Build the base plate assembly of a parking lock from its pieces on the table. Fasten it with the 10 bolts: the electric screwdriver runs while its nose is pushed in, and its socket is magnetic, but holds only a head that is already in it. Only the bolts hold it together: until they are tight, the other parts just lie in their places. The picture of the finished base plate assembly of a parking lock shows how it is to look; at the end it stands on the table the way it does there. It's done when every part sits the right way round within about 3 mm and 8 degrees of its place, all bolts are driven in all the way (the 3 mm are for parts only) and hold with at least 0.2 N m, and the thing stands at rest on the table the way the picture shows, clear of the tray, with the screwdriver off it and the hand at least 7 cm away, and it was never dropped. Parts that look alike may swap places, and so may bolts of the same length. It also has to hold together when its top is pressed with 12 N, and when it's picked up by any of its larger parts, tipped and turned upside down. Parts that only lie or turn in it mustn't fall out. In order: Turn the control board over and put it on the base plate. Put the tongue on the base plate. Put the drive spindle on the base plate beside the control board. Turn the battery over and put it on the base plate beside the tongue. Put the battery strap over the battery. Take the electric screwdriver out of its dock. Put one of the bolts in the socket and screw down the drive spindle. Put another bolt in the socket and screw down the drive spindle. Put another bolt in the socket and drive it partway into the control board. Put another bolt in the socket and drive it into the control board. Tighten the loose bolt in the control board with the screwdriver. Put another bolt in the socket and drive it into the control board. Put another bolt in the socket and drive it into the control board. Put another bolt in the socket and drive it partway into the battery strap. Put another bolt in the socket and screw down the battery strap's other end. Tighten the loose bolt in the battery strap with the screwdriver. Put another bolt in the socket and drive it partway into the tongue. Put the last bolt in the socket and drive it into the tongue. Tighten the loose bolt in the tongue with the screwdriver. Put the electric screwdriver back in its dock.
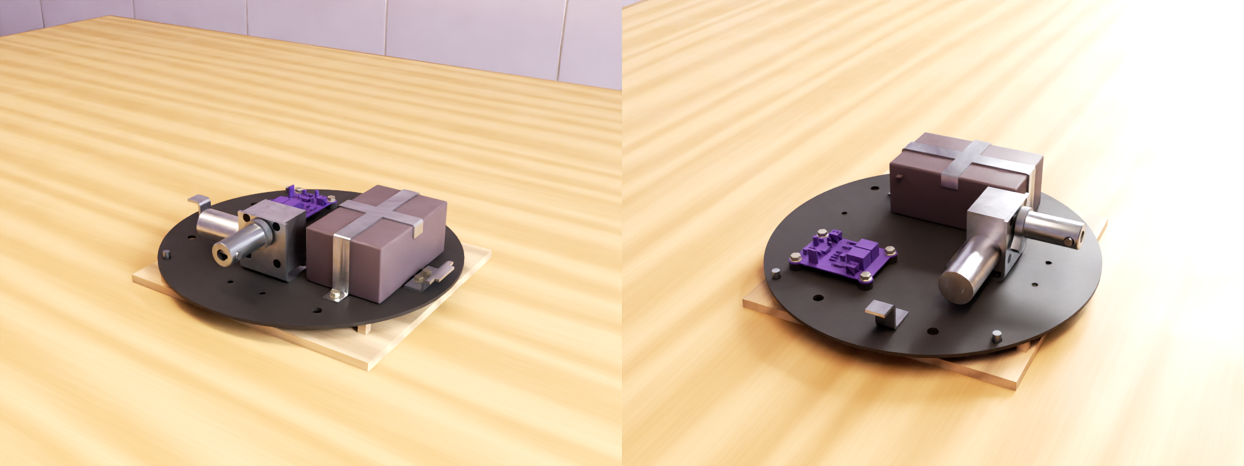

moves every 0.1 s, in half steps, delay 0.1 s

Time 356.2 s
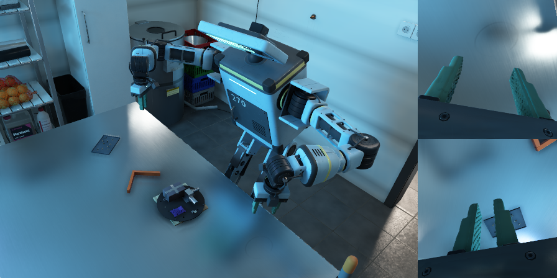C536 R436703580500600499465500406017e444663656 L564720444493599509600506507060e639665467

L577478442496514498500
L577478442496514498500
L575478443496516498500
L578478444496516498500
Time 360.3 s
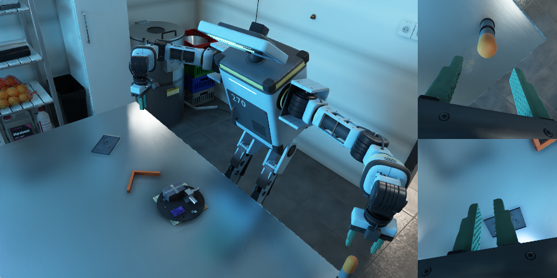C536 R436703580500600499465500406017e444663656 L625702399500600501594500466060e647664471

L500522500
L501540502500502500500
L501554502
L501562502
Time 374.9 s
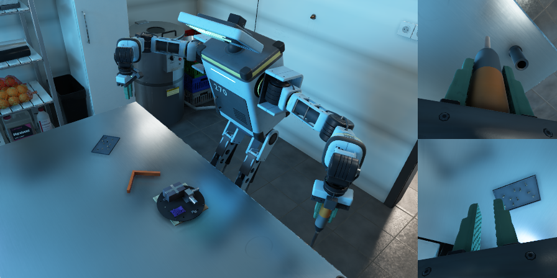C536 R414705605500600500471500404017e422664681 L604702424500600500594500465034e626665496

R460570503500440500540
R452580503500432500540
R450586503500428500540
R451586502498426501536e500524490
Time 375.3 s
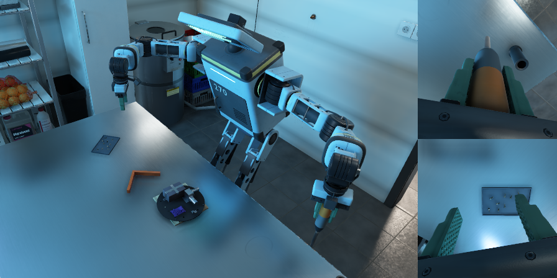C536 R405720605501600500512500401074e422670680 L604702424500600500594500465034e626665496

R448584501498426501500
R447580503498426501500
R452576503501432502500
R461568505501440502500
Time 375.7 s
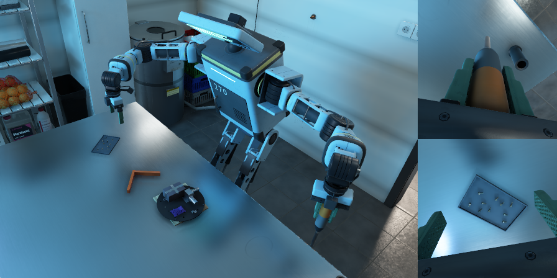C536 R394738606501600500563499422110e422676677 L604702424500600500594500465034e627664496

R472552503498456501500
R481534502498472501500
R490516500498486501500
hold
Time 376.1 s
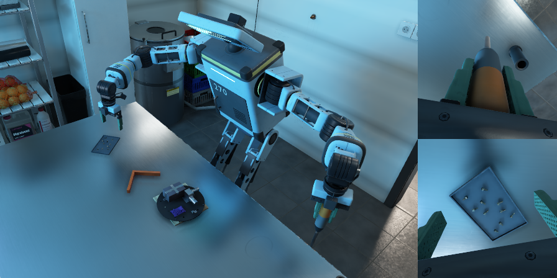C536 R388750606500600500585500448110e423681674 L604702424500600500594500465034e627664496

R498500501500500500500
hold
hold
hold
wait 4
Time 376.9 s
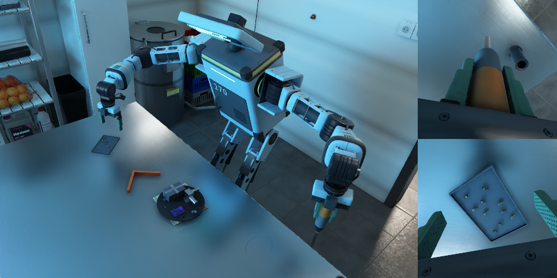C536 R387750606500600500586500450110e423681674 L604702424500600500594500465034e627664496

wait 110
R500502500500496500500
R500508500500488500500
R499516498500474500460
R499524496500460500460e498504491
R498532494500444500460
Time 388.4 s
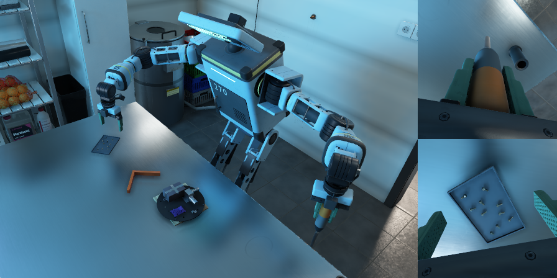C536 R387752606500600500590500455110e423682673 L604702424500600500594500465034e627664496

R497538492500430500460
R497540492498428501460
R498536494500434500460
R498528494500448500463
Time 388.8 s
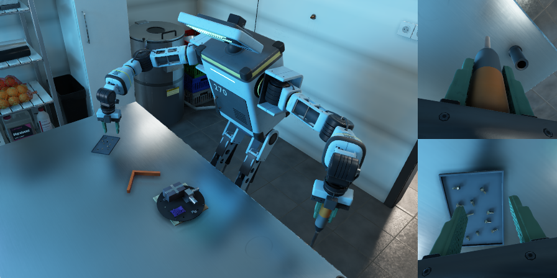C536 R387760605500600500600500505046e423685670 L604702424500600500594500465034e626665496

R499518496500466500500
R499508498500480500500e499496496
hold
R500500500
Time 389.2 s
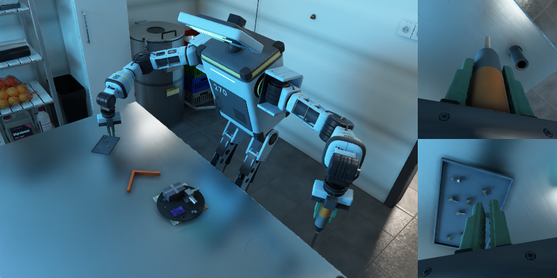C536 R386764604501600500594499534007e423687667 L604702424500600500594500465034e626665496

hold
hold
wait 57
R500506500
R499512498
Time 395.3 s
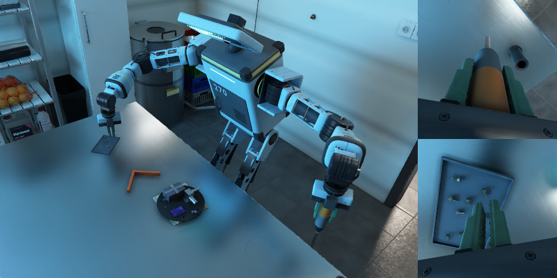C536 R386764604500600500594500534007e423686667 L604702424500600500594500465034e626665496

R500522497500500503500
R500530497
R499532498
R498524501
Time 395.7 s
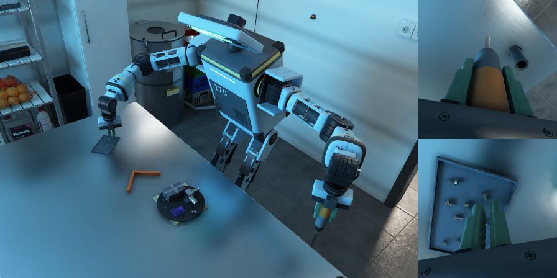C536 R386769603499600500594501534007e423688666 L604702424500600500594500465034e626665496

R498516501
R500510500
R500506500
hold
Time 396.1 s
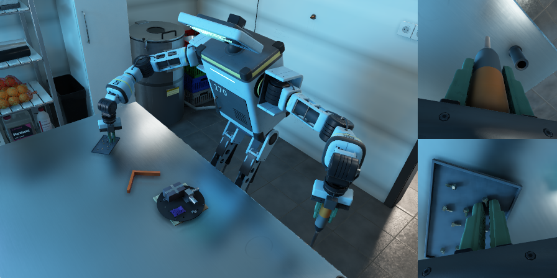C536 R386773603499600500594501534008e424690665 L604702424500600500594500465034e626665496

hold
R500504500500500500497
hold
hold
R498504501500502500497
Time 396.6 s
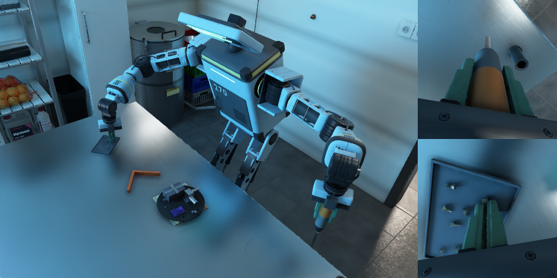C536 R386773603499600500594501534002e424690665 L604702424500600500594500465034e626665496

hold
R498504501500500500500
R498504501500500500504
hold
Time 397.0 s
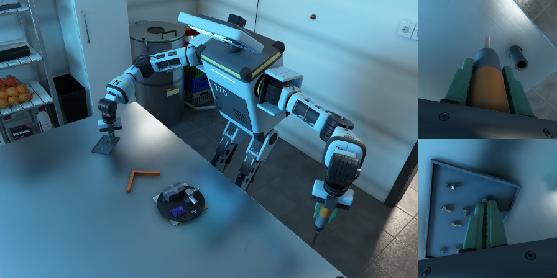C536 R386773603500600500594500533002e424690665 L604702424500600500594500465034e626665496

hold
hold
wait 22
R498502501 L494498505
R498496501 L481498514500502500500
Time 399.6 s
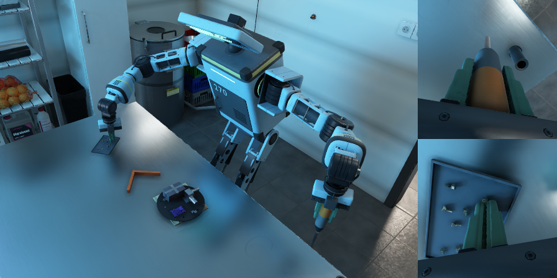C536 R386773603500600500594500533002e424690665 L604702424500600500594500465034e626665496

R500480500 L462498529500504500500
R502458496499504498500 L439500546500506500500
R512450489495516494500 L426500558500508500500
R526456475489534486500 L415500564500508500500
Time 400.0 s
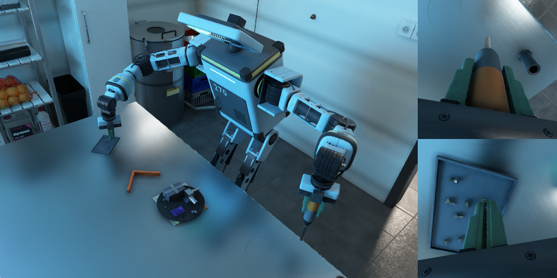C536 R387767602500600499595500531002e424689666 L594702432500600500592500462034e629666498

R544470462484550479500e500494507 L413500563501508502500
R555482451482562473500 L414500565503508500500
R563490445483568468500 L417500565503508500500
R568496444485570461500 L417504565500508500500
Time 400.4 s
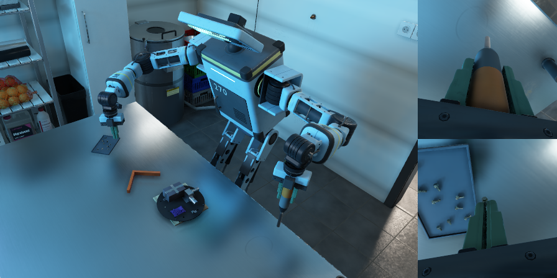C536 R397761594514598485599485492002e424687668 L576702446500600500590500456034e630665498

R567490442489570458500e504516502 L417502565500508500500
R564488442490568457500 L415500564501508502500
R563488440494566452500 L414498562501508502500
R563488440496562448500 L415500564500508500500e456494478
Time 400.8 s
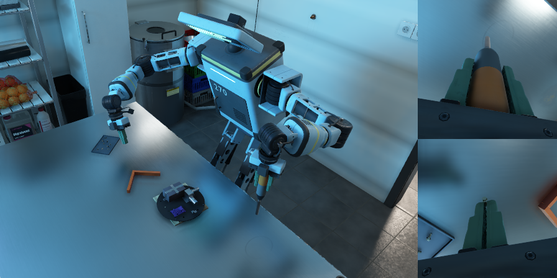C536 R411759581530589465573455448002e425691668 L558703460500600500587500451034e626666496

R563490440499560446500 L417502563502508499500
R561490441502558443500 L417502563500508500500
R562492443504554439500e506530488 L415502564500508500500e440496477
R559486443506552438500 L417498563501508502500
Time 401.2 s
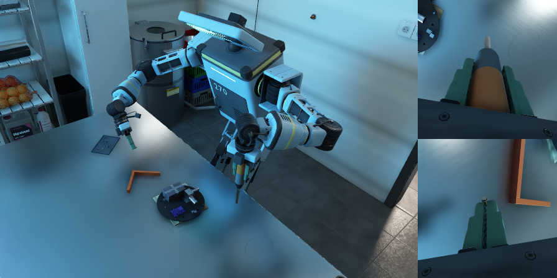C536 R423757569544575450527436428002e427697666 L542704472501600500584499446034e615665491

R561486444509546436500 L416498561501508502500
R559482443511542432500 L416500561500510500500
R561486444514540429500 L416502561500510500500
R559484445514536429500 L416500561500508500500e416494491
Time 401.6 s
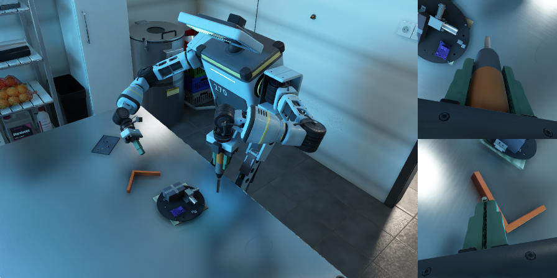C536 R436753557555554437469443424002e429704662 L524704486500600500581500441034e599665486

R557484447514530429500 L416498561500508500500
R556486448516524428500 L416498561500508500500
R546488455514520439500 L416500561501508502500
R534492469510512457500e528532481 L415502564501508502500e410494513
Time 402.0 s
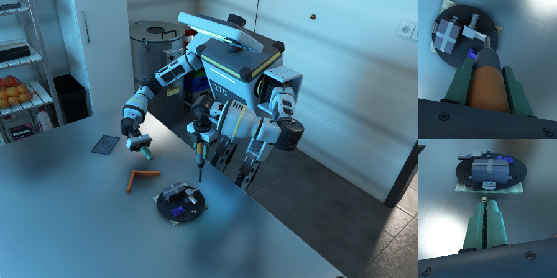C536 R450750543563527427428485432002e435713655 L503705501501600500576499435034e579664486

R520494483505508474500 L415502567500508500500
R508498494 L417502565500508500500
L417502563500508500500
L417500563500508503500e411492537
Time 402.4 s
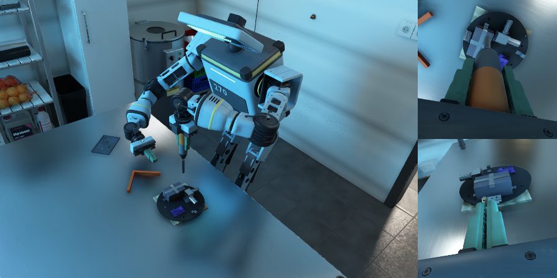C536 R453749540563519424423500436002e439717653 L485706515501600500572499431034e559663490

L415500564500508503500
L415500564500508500500
L417502563500508500500
L421502557498508501500
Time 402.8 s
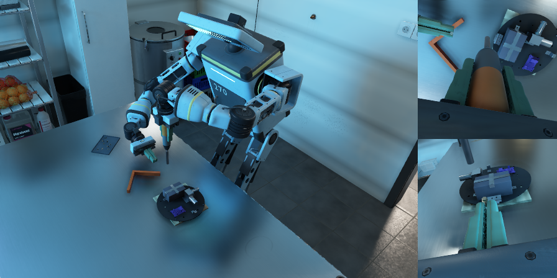C536 R453749540563519425423500436002e439717653 L466706529501600500568499427034e539663500

L433502548500508503500e438492554
L452500536501506502500
L473496520
L490498507
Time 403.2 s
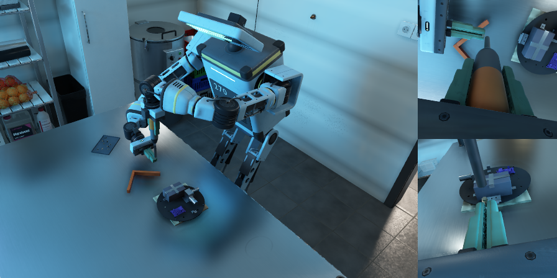C536 R453749540563519425423499436002e439717652 L454707538501600500565500424034e526662511

hold
hold
hold
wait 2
L500498500
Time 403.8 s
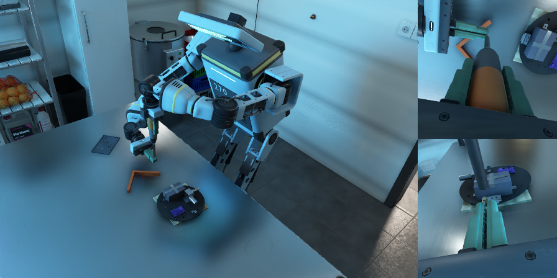C536 R453749540563519425423500436002e439717652 L453707539500600501565500424034e524662513

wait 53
L498498501499500498500
L498500504496500498500
L496504508496502498500
L496508511495502496500
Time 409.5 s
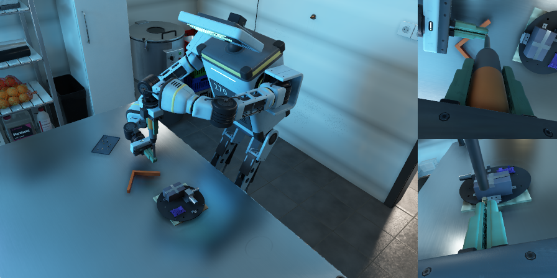C536 R453749540563519425423500436002e439717652 L452707540501600499564498423034e524662513

R500498500 L497510510
L499508506
hold
L500500500
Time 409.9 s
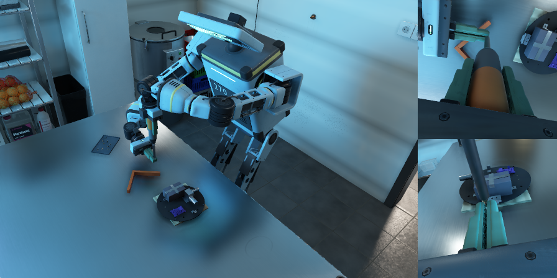C536 R453749540563519425423500436002e439717653 L452709541503600497564496423034e522662515

hold
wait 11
L502500499
L502500499499506498500
L502500499499520498500
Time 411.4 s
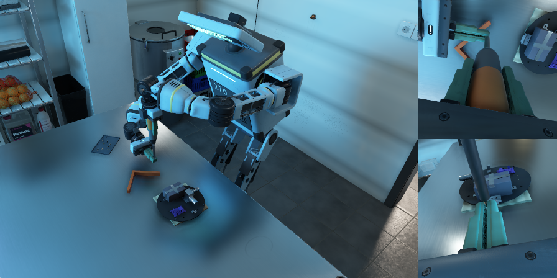C536 R453749540563519425423500436002e439717653 L452710541503600497564496423034e522662515

L501500502500536500500
L500500500502550499500
L500500500502560496500
L500500500500564497500
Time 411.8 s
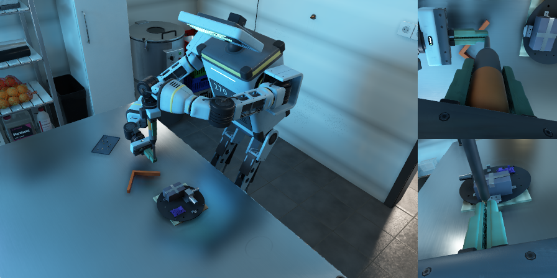C536 R453749540563519425423500436002e439717653 L452710541503600497543496410034e522663515

L500500500502566499500
L502500499503564498500
L502500499503564498500
L500500500500564497500
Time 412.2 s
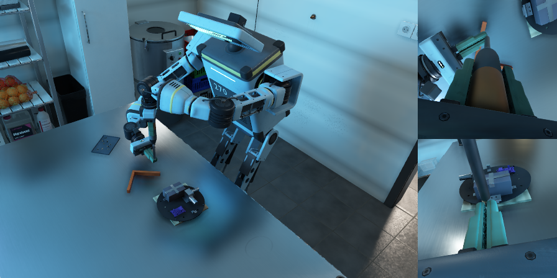C536 R453749540563519425423500436002e439717653 L452710541503600497495497400034e522664515

L500498500500564497500
L500498500502564499500
L500500500502564499500
L500500500500566497500
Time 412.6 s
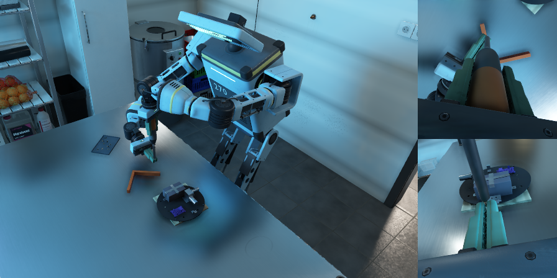C536 R453749540563519425423500436002e439717652 L452710541503600497449499414034e522664515

L500498500500562497500
L500498500502554499500
L500500500502542499500
hold
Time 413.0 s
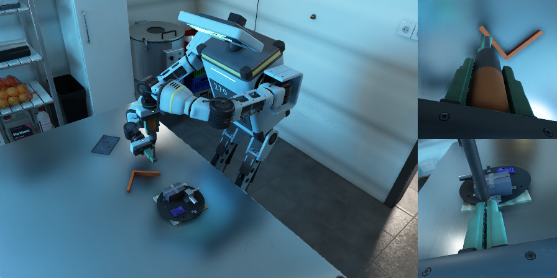C536 R453749540563519425423499436002e439717652 L452710541502600497416500445034e522665515

L501500502500506500500
hold
hold
Le492552509
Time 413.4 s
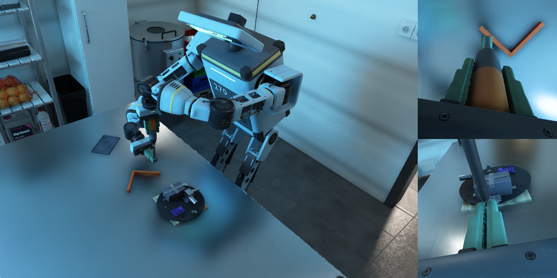C536 R453749540563519425423500436002e439717653 L452710541502600497411501454034e522665515

hold
hold
R500496500499500498500
hold
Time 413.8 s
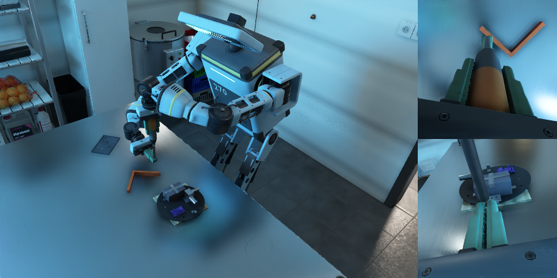C536 R453749540563519425423500436002e439717653 L452710541502600497411501454034e521671516

hold
hold
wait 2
L502498499
L503498500500490500500
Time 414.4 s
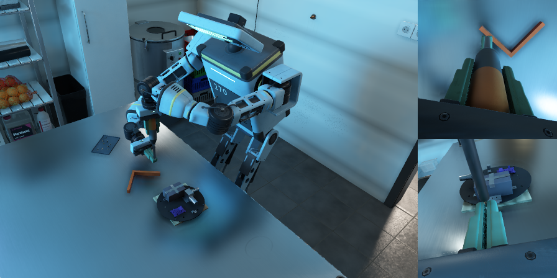C536 R453749540563519425423500436002e439717653 L452710541502600497411501454034e521671516

L503500500498474501500
L500500500498458501500
L500500500498446501500
L500498500498438501500
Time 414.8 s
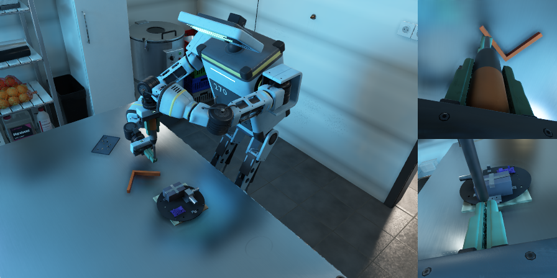C536 R453749540563519425423500436002e439717653 L452710541503600497425500434034e521672516

L500498500497436502500
L500500500497436502500
L500500500497436502500
L500500500497436502500
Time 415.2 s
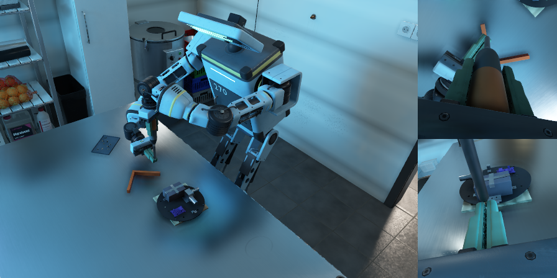C536 R453749540563519425423500436002e439717653 L452710541503600497458498409034e521674517

L500498500497434502500
L500500500497434502500
L500498500497436502500
L502498499497436502500
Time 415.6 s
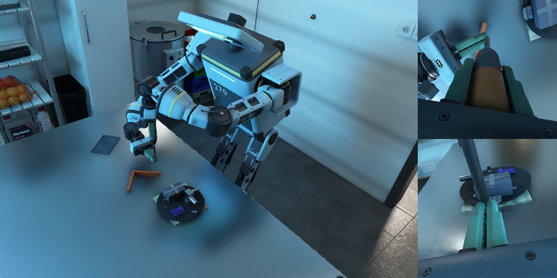C536 R453749540563519425423500436002e439717653 L452710541503600497506497400034e520676517

L502498499498436501500
L502500499498440501500
L500500500497448502500
L501500502498464501500
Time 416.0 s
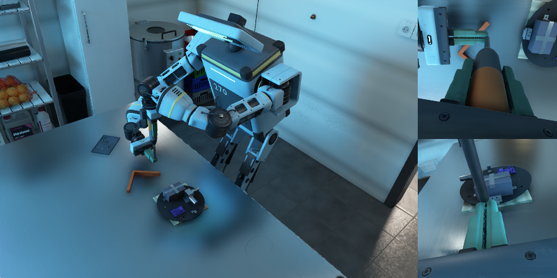C536 R453749540563519425423500436002e439717653 L452710541503600497555496417034e520678518

hold
hold
hold
hold
Le492534516
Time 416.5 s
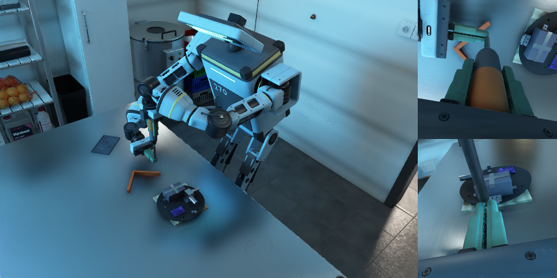C536 R453749540563519425423500436002e439717653 L452711541503600497564496423034e520679518

hold
hold
hold
hold
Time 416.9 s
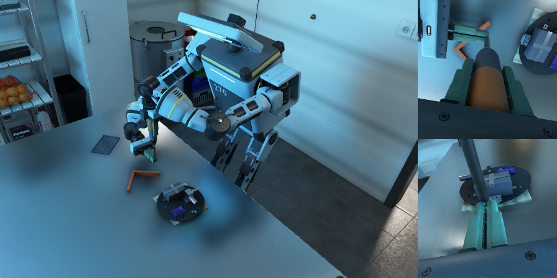C536 R453749540563519425423500436002e439718653 L452710541503600497564496423034e519683520

L500500500
hold
hold
R500498500500500500514
R500498500500500500513
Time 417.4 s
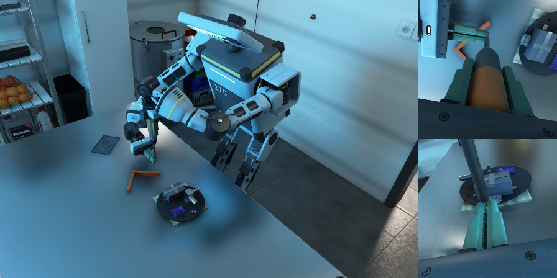C536 R453749540563519425423500436002e439718653 L452711541503600497564496423034e519683520

hold
hold
hold
hold
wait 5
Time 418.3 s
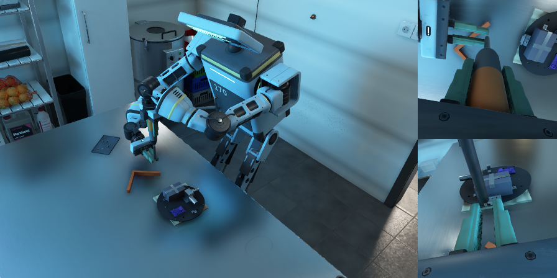C536 R453749540563519425423500436015e439717653 L452711541503600497564496423034e519683520

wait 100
R496500505 L500492500
R491496512 L499484498
R481494524498498504500 L505478494500508500500e506476488
R471496534496496511494 L515478484500522500500e517468472
R462502539490492530500 L529484466502546499500e534462452
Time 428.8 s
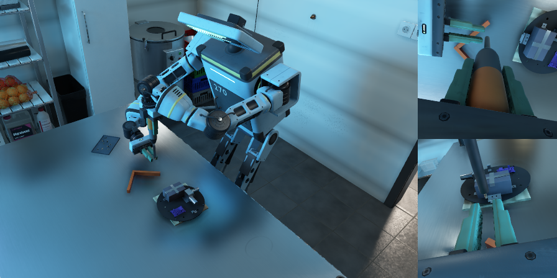C536 R452748542563519425423500436015e438717655 L452709541503600497563496423034e519681520

R461506537483486550500 L544500449503570498500e555456433
R458510534477480565500 L556508438503584498500e571444424
R457514533473474573500 L562508436503590498500e577454432
R455518534472468576500 L562512433504592499500
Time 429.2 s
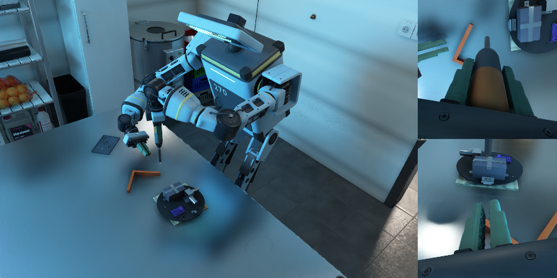C536 R442749551562532428436467431008e434713661 L461708531502600497520497402034e530671506

R454514535474464575500 L557514432504594499500
R458518534477460572500 L558518431503594498500e567508459
R455512534477456572500 L558512431503594498500
R457510535479454568500 L559510433503594500500
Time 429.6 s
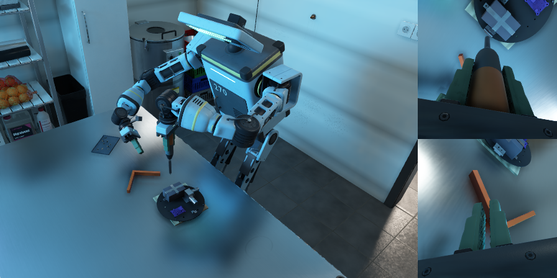C536 R433753558556552435486429431008e432708663 L474711516502600499451500413034e546671495

R458510537481450567500 L559514433503594500500
R458514537481446564500 L553518440503582500500e564504479
R455516537484442562500 L542524453502568499500
R453516538486438561500 L529534468500546500500
